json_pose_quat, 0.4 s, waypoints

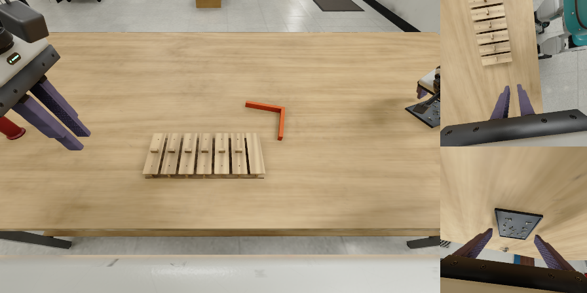R 588 -725 28, 27 -69 -67, 93 36 0, 116. L 350 269 167, 0 0 -100, -100 0 0, 21. Base. Camera 142 0 432, 58 0 -82, 0 -100 0
{"right": {"position": [0.588, -0.725, 0.028], "rotation": [0.335, 0.517, 0.754, -0.230], "gripper": 0.116}, "left": {"position": [0.350, 0.269, 0.167], "rotation": [0.000, -0.705, 0.709, 0.001], "gripper": 0.021}, "base": [0.000, 0.000, 0.000]}

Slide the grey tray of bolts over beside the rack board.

{"right": {"position": [0.588, -0.726, 0.016], "rotation": [0.335, 0.517, 0.754, -0.228]}}
